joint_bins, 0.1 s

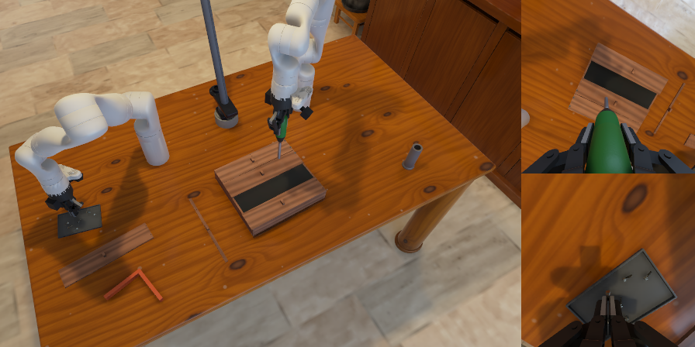R joints -27 49 65 126 -68 50 -91, 194 -674 805, 5 -5 -100, 74 68 0, 2. L joints 25 17 -23 86 6 76 -78, 379 41 1074, 1 -3 -100, 50 -86 3, 38. Camera 1078 -391 1966, -51 27 -82, 45 89 1

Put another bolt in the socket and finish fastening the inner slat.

134 125 132 123 141 133 123 0 128 128 128 128 128 128 128 0
